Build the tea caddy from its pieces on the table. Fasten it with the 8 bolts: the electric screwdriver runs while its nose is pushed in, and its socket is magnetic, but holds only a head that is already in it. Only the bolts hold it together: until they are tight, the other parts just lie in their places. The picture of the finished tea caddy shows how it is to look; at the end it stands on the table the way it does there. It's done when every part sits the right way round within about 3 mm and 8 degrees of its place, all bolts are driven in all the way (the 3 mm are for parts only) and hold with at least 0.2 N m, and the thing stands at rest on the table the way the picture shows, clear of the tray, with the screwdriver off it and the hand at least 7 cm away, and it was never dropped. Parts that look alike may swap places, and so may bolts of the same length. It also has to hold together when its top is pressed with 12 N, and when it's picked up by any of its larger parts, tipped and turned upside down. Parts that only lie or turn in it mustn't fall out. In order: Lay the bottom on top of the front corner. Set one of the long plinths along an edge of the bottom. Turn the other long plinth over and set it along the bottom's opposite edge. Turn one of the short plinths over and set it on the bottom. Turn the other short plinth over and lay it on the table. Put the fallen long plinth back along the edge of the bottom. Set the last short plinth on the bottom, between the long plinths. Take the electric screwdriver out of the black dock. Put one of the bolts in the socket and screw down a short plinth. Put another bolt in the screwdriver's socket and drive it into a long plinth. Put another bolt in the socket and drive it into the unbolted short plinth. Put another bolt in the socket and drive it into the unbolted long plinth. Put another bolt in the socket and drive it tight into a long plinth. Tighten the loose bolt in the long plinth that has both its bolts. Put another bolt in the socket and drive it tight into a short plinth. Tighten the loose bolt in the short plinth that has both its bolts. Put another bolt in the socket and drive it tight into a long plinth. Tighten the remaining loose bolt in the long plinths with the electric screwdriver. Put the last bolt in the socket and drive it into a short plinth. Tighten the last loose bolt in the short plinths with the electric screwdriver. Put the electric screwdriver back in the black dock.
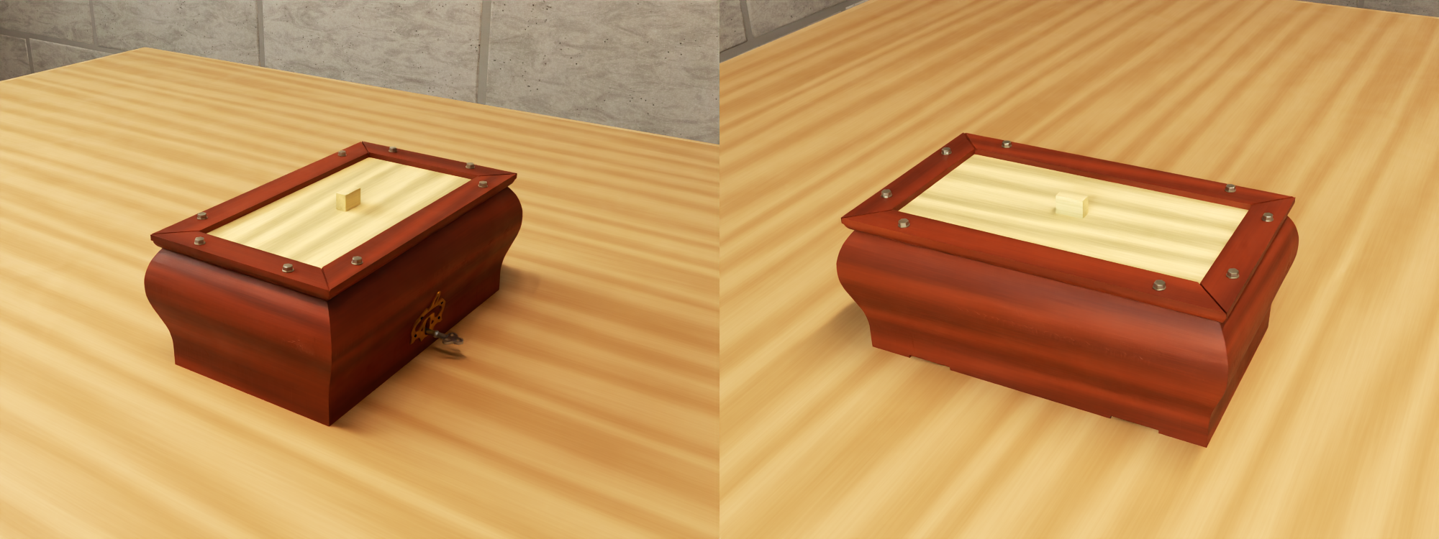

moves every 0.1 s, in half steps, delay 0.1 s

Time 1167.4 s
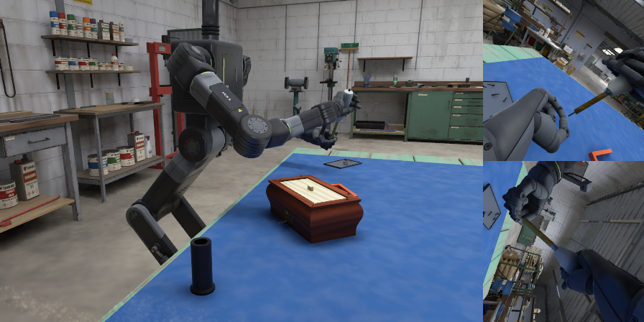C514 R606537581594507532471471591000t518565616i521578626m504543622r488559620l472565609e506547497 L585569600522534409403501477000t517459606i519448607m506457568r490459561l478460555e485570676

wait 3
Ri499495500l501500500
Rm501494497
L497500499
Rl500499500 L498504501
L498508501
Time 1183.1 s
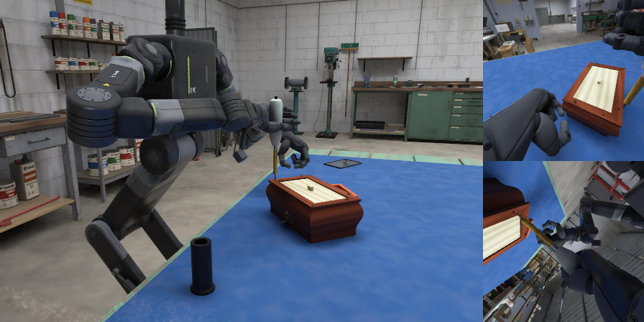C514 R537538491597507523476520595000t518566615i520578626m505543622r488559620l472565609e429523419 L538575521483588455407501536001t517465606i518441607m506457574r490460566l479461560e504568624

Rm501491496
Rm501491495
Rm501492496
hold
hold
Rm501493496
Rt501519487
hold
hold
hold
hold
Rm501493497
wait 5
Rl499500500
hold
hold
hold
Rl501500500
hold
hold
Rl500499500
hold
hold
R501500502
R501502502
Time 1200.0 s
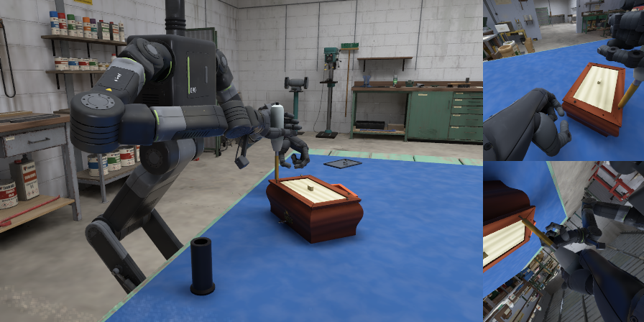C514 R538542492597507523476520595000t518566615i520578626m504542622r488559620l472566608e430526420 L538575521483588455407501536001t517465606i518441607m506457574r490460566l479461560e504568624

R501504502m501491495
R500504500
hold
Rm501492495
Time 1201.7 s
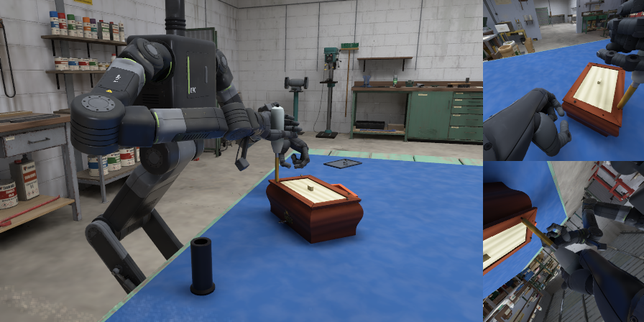C514 R538543492597507523476519595000t518566615i521578626m504542622r488559620l472566608e430527420 L538575521483588455407501536001t517465606i518441607m506457574r490460566l479461560e504568624

hold
R496498501m501492495
hold
R497498499
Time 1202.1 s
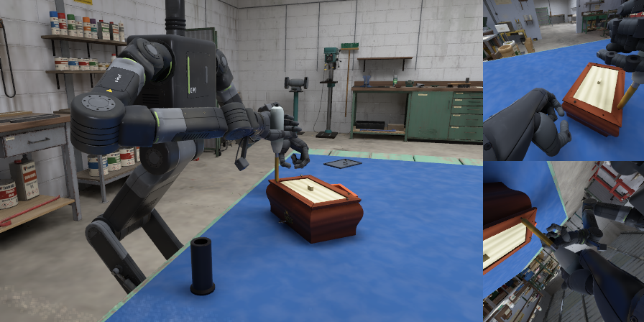C514 R537543492597507523476520595000t518566615i521578626m505542621r488559620l472566608e429527420 L538575521483588455407501536001t517465606i518441607m506457574r490460566l479461560e504568624

hold
R502498499m501493497
hold
hold
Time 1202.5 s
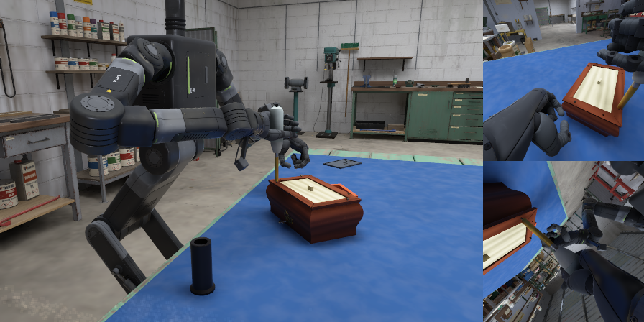C514 R538543492597507523476519595000t518566615i521578626m504542622r488559620l472566608e429527420 L538575521483588455407501536001t517465606i518441607m506457574r490460566l479461560e504568624

R501498502
Rm501492495
hold
hold
hold
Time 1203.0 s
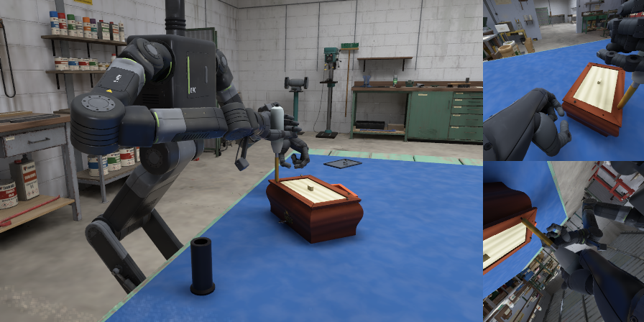C514 R538543492597507523476520595000t518566615i521578626m505542621r488559620l472566608e430527420 L538575521483588455407501536001t517465606i518441607m506457574r490460566l479461560e504568624

Rm501493497e502488495
hold
hold
hold
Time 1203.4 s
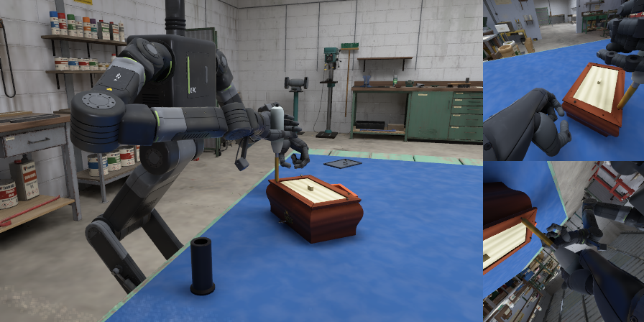C514 R538543492597507523476520595000t518566615i521578626m504542622r488559620l472566608e430526420 L538575521483588455407501536001t517465606i518441607m506457574r490460566l479461560e504568624

Rm501492495
hold
hold
Rm501493496
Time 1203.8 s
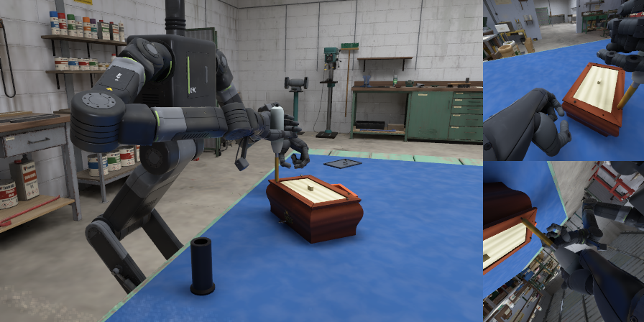C514 R538543492597507523476520595000t518566615i521578626m505542621r488559620l472566608e430526420 L538575521483588455407501536001t517465606i518441607m506457574r490460566l479461560e504568624

Rm501493497
hold
hold
Rm501492495
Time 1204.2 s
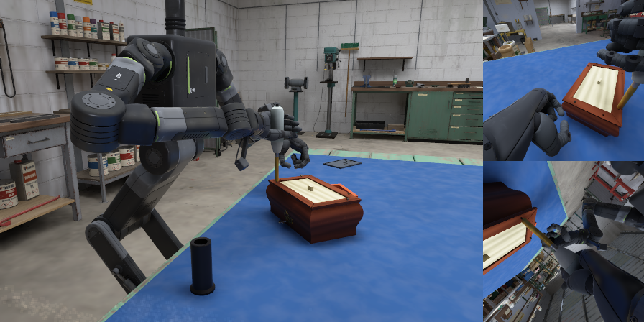C514 R538543492597507523476520595000t518566615i521578626m504542622r488559620l472566608e430526420 L538575521483588455407501536001t517465606i518441607m506457574r490460566l479461560e504568624

hold
hold
Rm501493497
hold
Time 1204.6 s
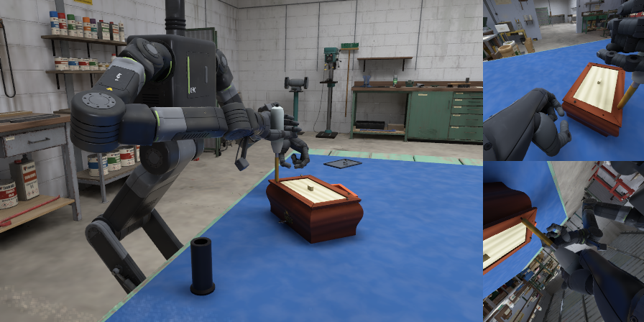C514 R538543492597507523476520595000t518566615i521578626m505542621r488559620l472566608e430526420 L538575521483588455407501536001t517465606i518441607m506457574r490460566l479461560e504568624

hold
hold
Rm501491495
hold
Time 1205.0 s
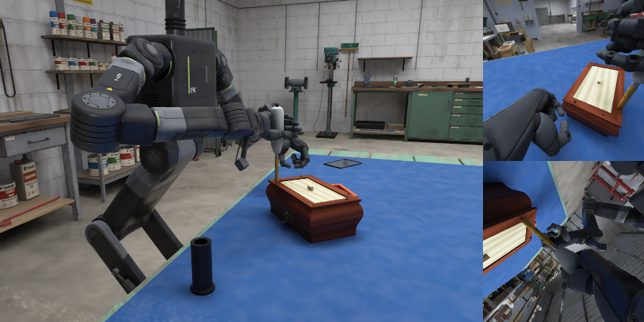C514 R538543492597507523476520595000t518566615i521578626m504543622r488559620l472566608e430526420 L538575521483588455407501536001t517465606i518441607m506457574r490460566l479461560e504568624

Rm501492495
Rm501492496
hold
hold
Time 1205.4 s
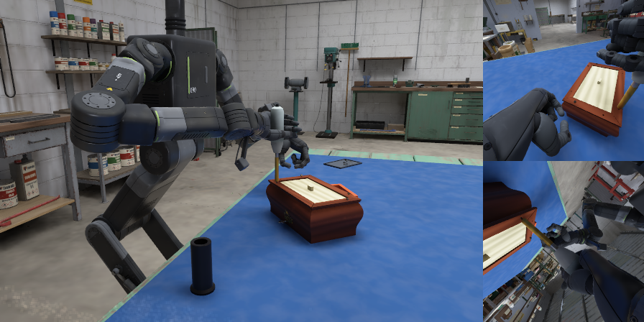C514 R538543492597507523476520595000t518566615i521578626m504542622r488559620l472566608e430526420 L538575521483588455407501536001t517465606i518441607m506457574r490460566l479461560e504568624

Rm501492495
hold
hold
hold
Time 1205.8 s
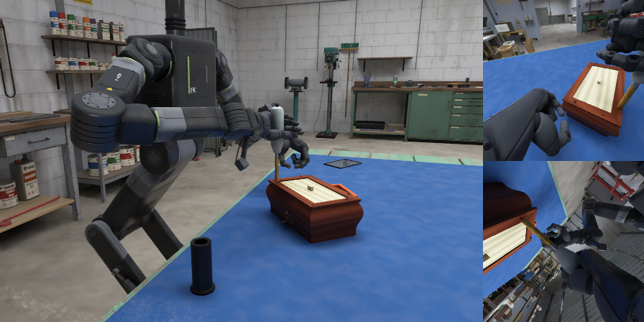C514 R538543492597507523476520595000t518566615i521578626m505542621r488559620l472566608e430526420 L538575521483588455407501536001t517465606i518441607m506457574r490460566l479461560e504568624

Rm501493497
hold
hold
hold
Rm501492495
